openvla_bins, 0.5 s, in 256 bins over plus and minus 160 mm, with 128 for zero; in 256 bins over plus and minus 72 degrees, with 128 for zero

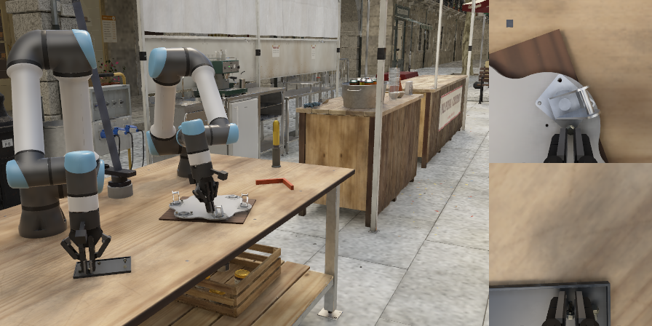R -413 267 1299, 3 99 14, -98 5 -18, 8. L -120 146 1699, 20 97 11, -51 20 -83, 6. Camera 576, -2 -97 -23

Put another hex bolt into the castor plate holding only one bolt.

128 128 128 128 128 128 0 128 128 128 128 128 128 0
